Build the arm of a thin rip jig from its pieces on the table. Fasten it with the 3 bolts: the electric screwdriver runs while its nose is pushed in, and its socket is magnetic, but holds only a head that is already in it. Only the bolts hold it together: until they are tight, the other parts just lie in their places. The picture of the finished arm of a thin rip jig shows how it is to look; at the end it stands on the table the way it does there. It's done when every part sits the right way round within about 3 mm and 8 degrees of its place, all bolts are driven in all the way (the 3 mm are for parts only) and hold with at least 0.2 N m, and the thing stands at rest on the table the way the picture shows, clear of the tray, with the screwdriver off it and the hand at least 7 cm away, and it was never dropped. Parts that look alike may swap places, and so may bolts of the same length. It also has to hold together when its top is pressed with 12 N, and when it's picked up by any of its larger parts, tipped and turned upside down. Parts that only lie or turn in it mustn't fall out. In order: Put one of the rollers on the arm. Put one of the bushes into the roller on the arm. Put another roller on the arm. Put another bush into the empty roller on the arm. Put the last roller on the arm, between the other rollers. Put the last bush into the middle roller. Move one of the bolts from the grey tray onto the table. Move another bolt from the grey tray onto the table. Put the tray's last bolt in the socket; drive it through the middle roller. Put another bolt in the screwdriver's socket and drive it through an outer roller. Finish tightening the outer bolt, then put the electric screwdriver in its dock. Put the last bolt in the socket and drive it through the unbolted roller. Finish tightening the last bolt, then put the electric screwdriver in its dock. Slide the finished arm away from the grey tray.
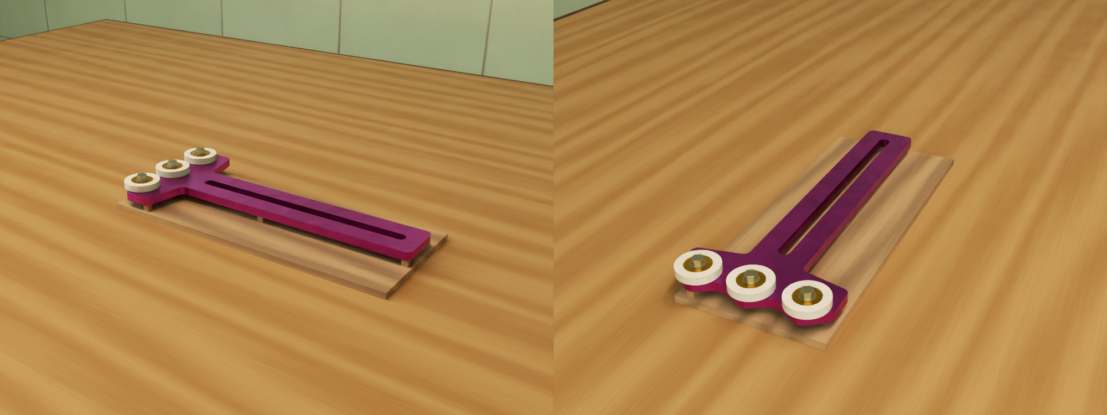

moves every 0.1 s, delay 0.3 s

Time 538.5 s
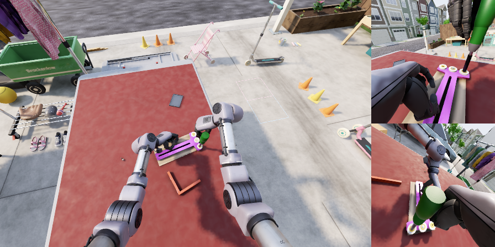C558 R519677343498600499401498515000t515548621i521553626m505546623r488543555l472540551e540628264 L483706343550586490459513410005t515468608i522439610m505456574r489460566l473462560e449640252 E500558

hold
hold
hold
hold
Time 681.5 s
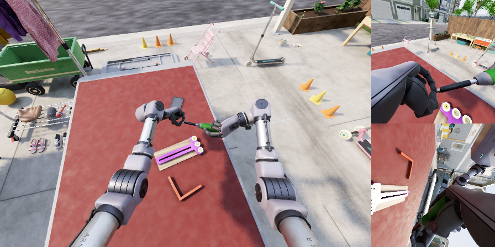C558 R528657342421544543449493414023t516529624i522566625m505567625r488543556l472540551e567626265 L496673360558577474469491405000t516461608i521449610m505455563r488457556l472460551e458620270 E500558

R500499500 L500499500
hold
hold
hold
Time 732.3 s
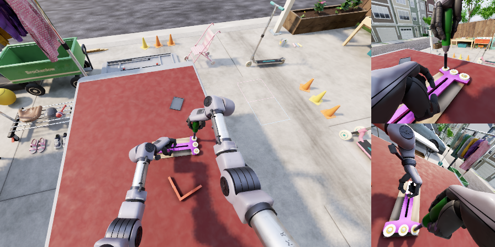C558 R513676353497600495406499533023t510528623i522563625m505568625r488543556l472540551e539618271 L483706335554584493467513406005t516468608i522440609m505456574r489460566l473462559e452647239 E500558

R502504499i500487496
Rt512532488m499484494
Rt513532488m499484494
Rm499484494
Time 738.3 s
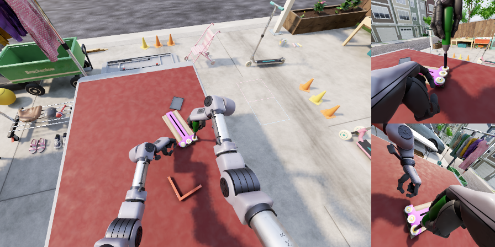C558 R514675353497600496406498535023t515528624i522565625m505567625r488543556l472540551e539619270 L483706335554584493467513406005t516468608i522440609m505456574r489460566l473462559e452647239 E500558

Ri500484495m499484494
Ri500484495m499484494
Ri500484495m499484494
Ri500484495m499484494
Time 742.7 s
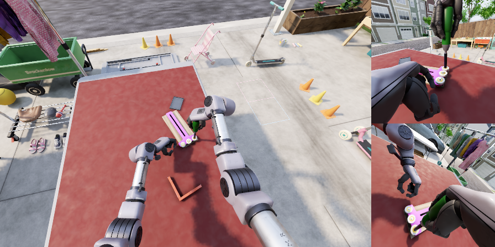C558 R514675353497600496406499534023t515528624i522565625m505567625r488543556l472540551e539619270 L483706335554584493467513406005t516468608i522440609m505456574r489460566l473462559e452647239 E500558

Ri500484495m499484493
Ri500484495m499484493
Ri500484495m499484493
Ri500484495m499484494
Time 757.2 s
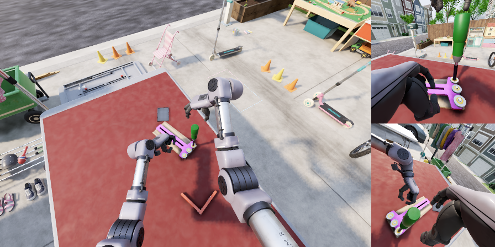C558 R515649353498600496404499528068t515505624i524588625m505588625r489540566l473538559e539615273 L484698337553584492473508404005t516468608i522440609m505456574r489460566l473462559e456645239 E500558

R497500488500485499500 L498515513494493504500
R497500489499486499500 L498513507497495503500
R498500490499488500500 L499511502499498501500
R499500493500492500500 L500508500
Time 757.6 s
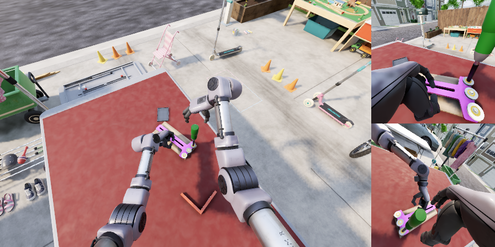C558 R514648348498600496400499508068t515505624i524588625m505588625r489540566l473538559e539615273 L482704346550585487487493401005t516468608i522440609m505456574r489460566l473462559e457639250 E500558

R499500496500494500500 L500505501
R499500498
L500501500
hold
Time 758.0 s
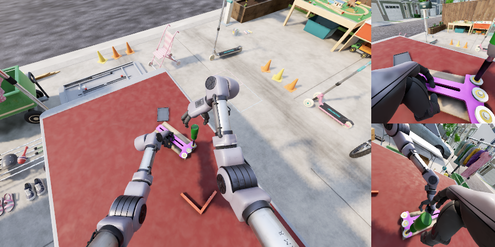C558 R513649344500600496400500490068t515505624i524588625m505588625r489540566l473538559e538614273 L482709348549586487491490401005t516468608i522440609m505456574r489460566l473462559e457635255 E500558

hold
hold
hold
hold
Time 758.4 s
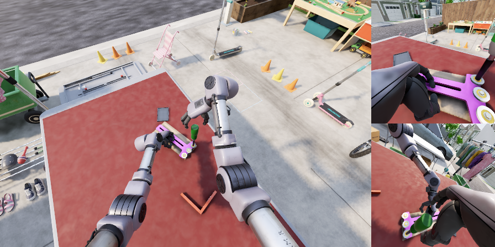C558 R513649343500600496401500488068t515505624i524588625m505588625r489540566l473538559e537613274 L482710348549586487491490401005t516468608i522440609m505456574r489460566l473462559e457635255 E500558

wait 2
L500501500
hold
L500502500
L500502500
L500502500
L500502501
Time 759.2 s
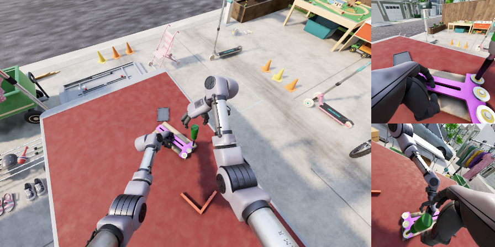C558 R513649343500600496401500488068t515505624i524588625m505588625r489540566l473538559e537613274 L482710348549586487491490401005t516468608i522440609m505456574r489460566l473462559e457635255 E500558

L500503501
L500503500
L500500499i500498501
Li500497502
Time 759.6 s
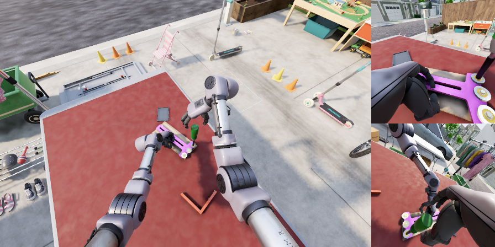C558 R513649343500600496401500488068t515505624i524588625m505588625r489540566l473538559e537613274 L482711348549586487491490401004t516468608i522441609m505456574r489460566l473462559e457634256 E500558

hold
L500500500
Li500498501
Li500498501
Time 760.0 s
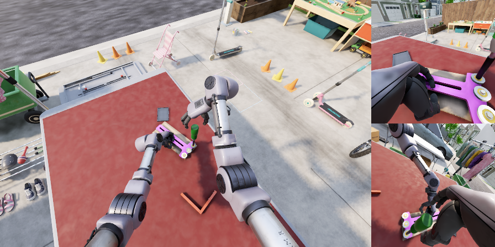C558 R513649343500600496401500488068t515505624i524588625m505588625r489540566l473538559e537613274 L482711348549586487491491401005t516468608i522440609m505456574r489460566l473462559e457634256 E500558

hold
Li500498501
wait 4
L500501500
hold
L500502500
hold
L500502499i500498502
hold
L500503499i500497502
Li500497502
hold
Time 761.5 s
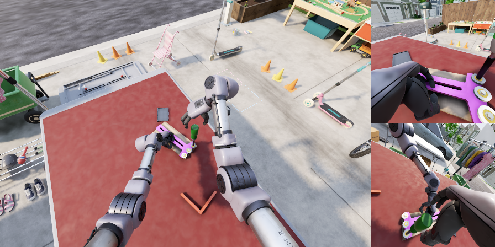C558 R513649343500600496401500488068t515505624i524588625m505588625r489540566l473538559e537613274 L482711348549586487491491401005t516468608i522440609m505456574r489460566l473462559e457634256 E500558

Li500496503
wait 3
Li500495503
hold
hold
R500501500
R500504500 Li501495504
R500508499
R500513499 Li501494504
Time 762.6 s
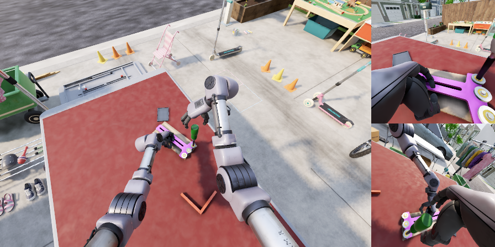C558 R513649343500600496401500488068t515505624i524588625m505588625r489540566l473538559e537613274 L482711348549586488491491401004t516468608i522440609m505456574r489460566l473462559e457634256 E500558

R500517500
R501521500
R500522500
R500521499 Li501493504
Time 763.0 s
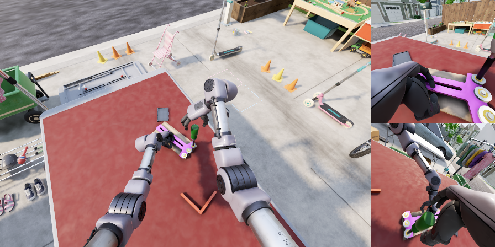C558 R513653343500600496401500488068t515505624i524588625m505588625r489540566l473538559e538614273 L482711348549586488491491401004t516468608i522440609m505456574r489460566l473462559e457634256 E500558

R500516499
R500511500
R500506500
Li501492503
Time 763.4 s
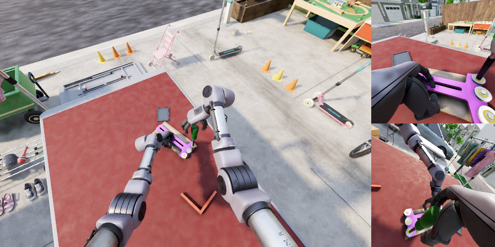C558 R513662343500600495401500488068t515505624i524588625m505588625r489540566l473538559e538615273 L482711348549586488491491401004t516468608i522440609m505456574r489460566l473462559e457634256 E500558

Li501492504
hold
hold
hold
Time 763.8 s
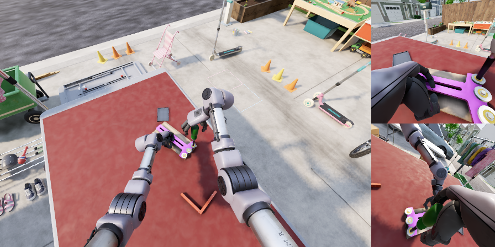C558 R513664343500600496401500488068t515505624i524588625m505588625r489540566l473538559e538615272 L482711348549586488491491401005t516468608i522440609m505456574r489460566l473462559e457634256 E500558

hold
hold
hold
hold
hold
Li501492504
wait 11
R501502500
R501504500
R501505499
R501505499
R501505499
R501505500
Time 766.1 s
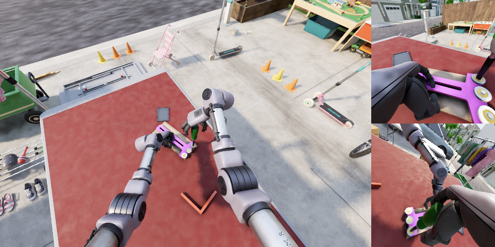C558 R513665343500600496401500488068t515505624i524588625m505588625r489540566l473538559e539615272 L482711348549586488491491401005t516468608i522439609m505456574r489460566l473462559e457634256 E500558

R501506500 Li501492505
R501505500
R500505500
R500506500
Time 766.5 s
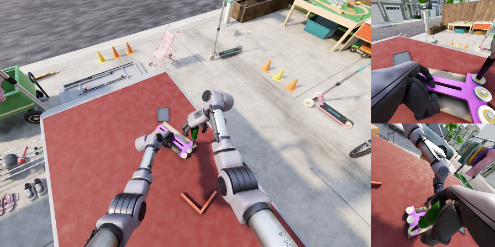C558 R513667343500600496401500488068t515505624i524588625m505588625r489540566l473538559e539616272 L482711348549586488491491401005t516468608i522439609m505456574r489460566l473462559e457634256 E500558

R500506500
R501505500 Li501493504
R501505500
R500505500
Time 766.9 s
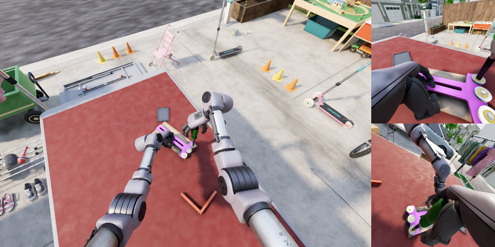C558 R513670343500600496401500488068t515505624i524588625m505588625r489540566l473538559e539616272 L482711348549586488491491401005t516468608i522439610m505456574r489460566l473462559e457634256 E500558

R500505500
R500504500
R500504500
R500505499
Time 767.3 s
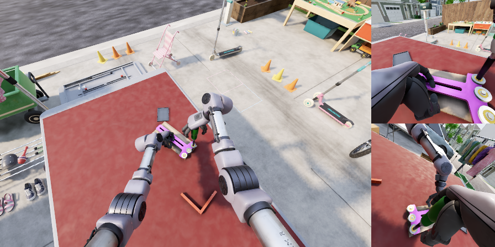C558 R514672343500600496401500488068t515505624i524588625m505588625r489540566l473538559e539615273 L482711348549586488491491401005t516468608i522439610m505456574r489460566l473462559e457634256 E500558

R501504499
R500500499 L500500500500500500500
hold
hold
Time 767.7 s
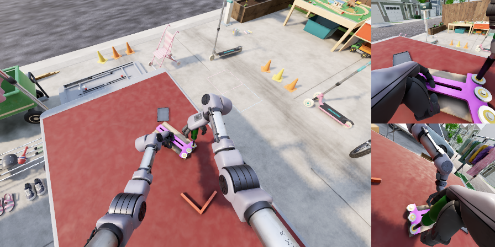C558 R513674343500600496401499488068t515505624i524588625m505588625r489540566l473538559e539615273 L482711348549586488491491401005t516468608i522439610m505456574r489460566l473462559e457634256 E500558

Li500496502
hold
Li500497501
Li500498501
hold
Li500499501
Rt500503500i500499500m500498500 Li500499500
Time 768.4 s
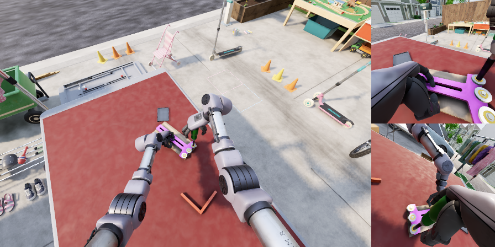C558 R513673343500600496401499488068t515505624i524588625m505588625r489540566l473538559e539615273 L482710348549586488491491401006t516468608i522437611m505456574r489460566l473462559e457634256 E500558

R501500499t500507500i500495500m500495500
Rm500495500 Li500501500
Rt500506500i500495500m500495500
Rt500505500i500495500m500495500 L500501499i500501500
R500501500t500504500i500495500m500495500 Li500501500
Rt500504500i500495500m500495500
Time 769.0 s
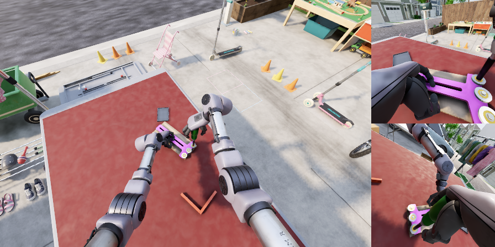C558 R514673343500600496401500488058t515511624i524584625m505584625r489540566l473538559e539615273 L482710348549586488491491401006t516468608i522437611m505456574r489460566l473462559e457634256 E500558

Rt500504500i500495500m500495500 Li500501499
Ri500495500m500495500
Rt500503500i500495500m500495500 Li500501499
Rt500503500i500495500m500495500 Li500501500
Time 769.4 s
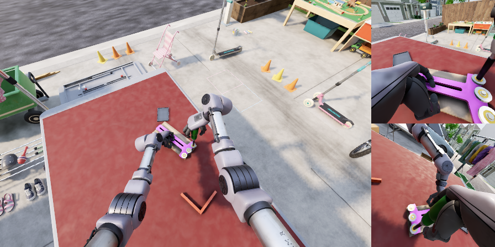C558 R514673343500600496401500488047t515516624i523578625m505578625r489540566l473538559e539615273 L482711348549586488491491401005t516468608i522438610m505456574r489460566l473462559e457634256 E500558

Rt500504500i500495500m500495500
Ri499495500m500495500
Rt500504500i499495500m500500499
Ri500499500m500501500
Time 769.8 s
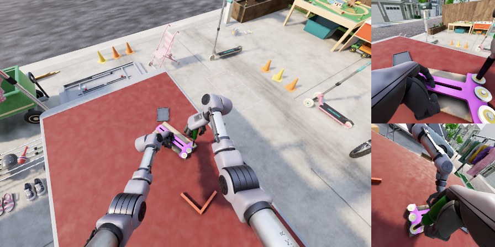C558 R514673343500600496401500488037t515520624i523572625m505571625r489540566l473538559e539615273 L482711348549586488491491401005t516468608i522439609m505456574r489460566l473462559e457634256 E500558

Rt500504501
Rt500504500
Rt500504500
Rt500505500
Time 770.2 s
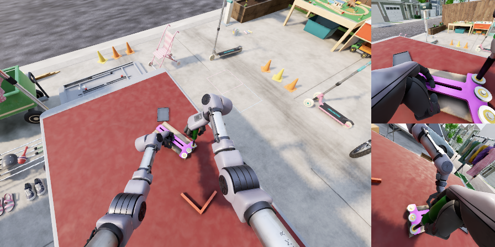C558 R513673343500600496401499488031t515524624i522569626m505571625r489540566l473538559e540615273 L482711348549586488491491401005t516468608i522440609m505456574r489460566l473462559e457634256 E500558

hold
Rt500505499i500495499m500496499
Rt502516494i499489497m500491497r500501498l500500498
Rt503528489i499483495m500485495r500500497
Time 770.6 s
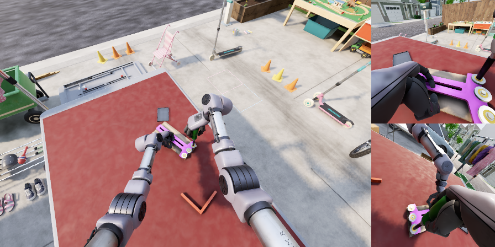C558 R514673343500600496401499488028t515528625i523570626m505571626r489540566l473538559e540615273 L482711348549586488491491401005t516468608i522440609m505456574r489460566l473462559e457634256 E500558

Rt503530487i499482494m500485494r500500497l500500497
Rt503530488r500500497
Rr500500497l500500498
Rr500500497l500500498
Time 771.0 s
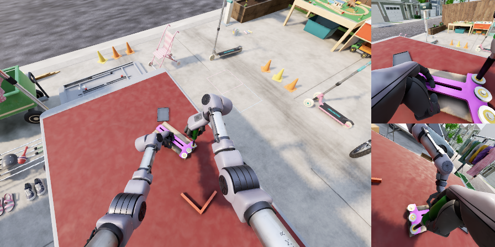C558 R514673343500600496401499488024t515530624i522568625m505569625r489540564l473538558e540615273 L482711348549586488491491401005t516468608i522440609m505456574r489460566l473462559e457634256 E500558

Rr500500497l500500498
Rt504530487r500501497l500500498
Rr500501497l500501498
Rl500501498
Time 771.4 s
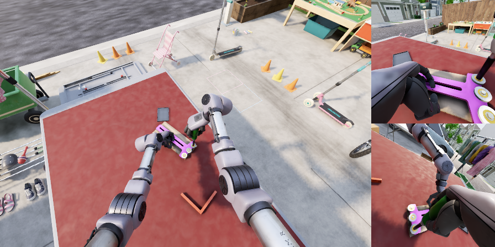C558 R514673343500600496401500488023t514530624i522568625m505569625r489540560l473538555e539615273 L482711348549586488491491401005t516468608i522440609m505456574r489460566l473462559e457634256 E500558

Rr500501498l500501498
hold
Rt505530488r500501499l500501499
Rr500501499
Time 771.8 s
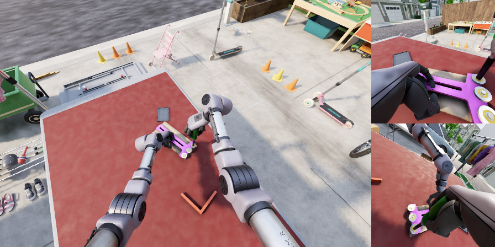C558 R514673343500600496401500488023t514530624i522568625m505569625r488541557l473539552e540615273 L482711348549586488491491401005t516468608i522440609m505456574r489460566l473462559e457634256 E500558

Rl500501499
hold
hold
hold
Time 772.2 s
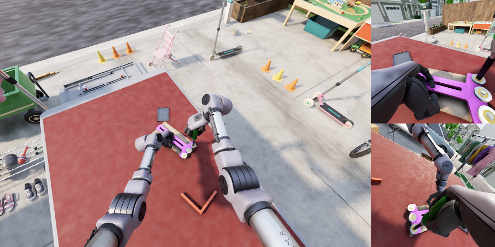C558 R514673343500600496401500488023t515530624i522568625m505569625r488543556l472540551e540615273 L482711348549586488491491401005t516468608i522440609m505456574r489460566l473462559e457634256 E500558

hold
hold
hold
Rt503526490i499485496m500488496
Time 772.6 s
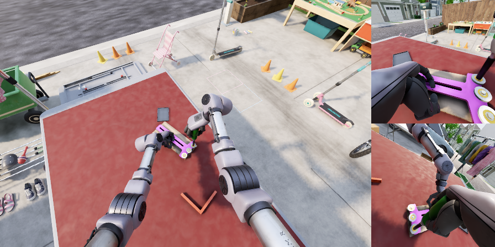C558 R514673343500600496401500488023t515530624i522568625m505569625r488543555l472540551e540615273 L482711348549586488491491401005t516468608i522440609m505456574r489460566l473462559e457634256 E500558

Rt501511497i499494499m500495499
Rt500499500i500501500m500501500
hold
hold
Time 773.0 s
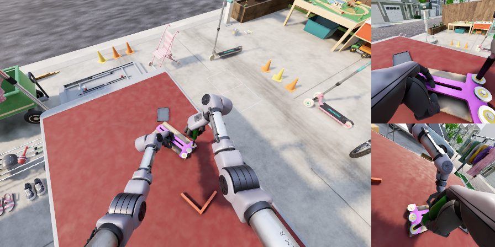C558 R514673343500600496401500488024t515530624i522568625m505569625r488543555l472540551e539615273 L482711348549586488491491401005t516468608i522440609m505456574r489460566l473462559e457634256 E500558

Rt500500499i500501500m500501500
Rt500498500i500502500m500502500
Rt500493500i501506500m500506500r500499502l500499502
Rt500488500i501509500m500509500r500499505l500499504
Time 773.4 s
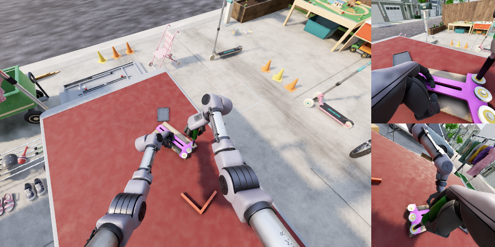C558 R514673343500600496401499488028t515528624i523570625m505571625r488543555l472540551e539615273 L482711348549586488491491401005t516468608i522440609m505456574r489460566l473462559e457634256 E500558

Rt500487500i501510500m500511500r500499505l500499505
Rt500488500i501511500m500511500r500499505l500499505
Rt500491500r500499505l500499504
Ri500504500m500503500r500499505l500499503
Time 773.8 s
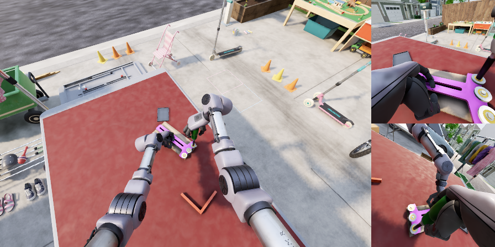C558 R514673343500600496401500488044t515519624i523577625m505578625r488542559l473539553e539615273 L482711348549586488491491401005t516468608i522440609m505456574r489460566l473462559e457634256 E500558

Ri500500499l500499502
Ri500499500m500498500
hold
hold
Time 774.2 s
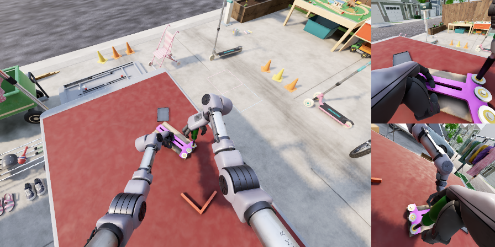C558 R514673343500600496401500488063t515508624i524586625m505587625r489540565l473538558e539615273 L482711348549586488491491401005t516468608i522440609m505456574r489460566l473462559e457634256 E500558

hold
hold
hold
hold
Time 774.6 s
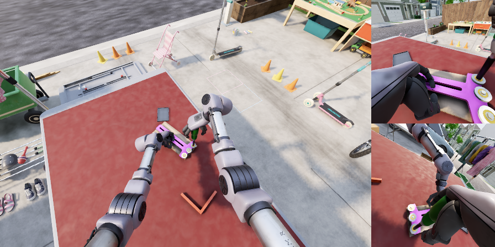C558 R514673343500600496401500488062t515508624i524585625m505585625r489540566l473537559e539615273 L482711348549586488491491401005t516468608i522440609m505456574r489460566l473462559e457634256 E500558

hold
hold
hold
hold
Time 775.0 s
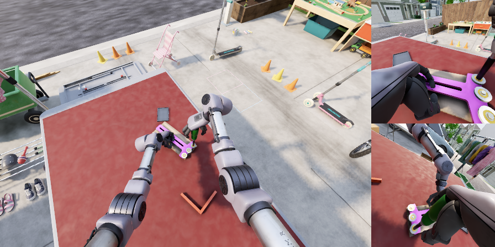C558 R514673343500600496401500488062t515508624i524585625m505585625r489540566l473537559e539615273 L482711348549586488491491401005t516468608i522440609m505456574r489460566l473462559e457634256 E500558

hold
hold
Rt500504500i500497500m500497500
Rt500506500i500495500m500495500
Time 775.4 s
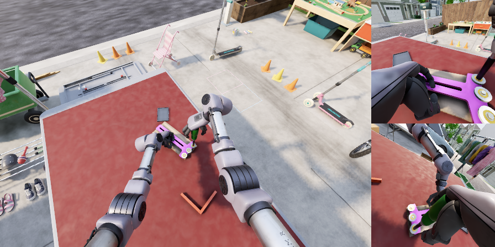C558 R514673343500600496401500488062t515508624i524585625m505585625r489540566l473537559e539615273 L482711348549586488491491401005t516468608i522440609m505456574r489460566l473462559e457634256 E500558

Rm500495500
Rt500505500i500495500m500495500
Rt500504500i500495500m500495500
Rt500504500i500495500m500495500
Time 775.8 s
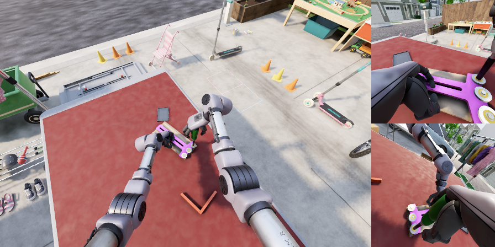C558 R514673343500600496401500488055t515512624i524582625m505582625r489540566l473537559e539615273 L482711348549586488491491401005t516468608i522440609m505456574r489460566l473462559e457634256 E500558

Rt500504500i500495500m500495500
Rt500504500i500495500m500495500
Ri500495500m500495500
Rt500504500i500495500m500495500
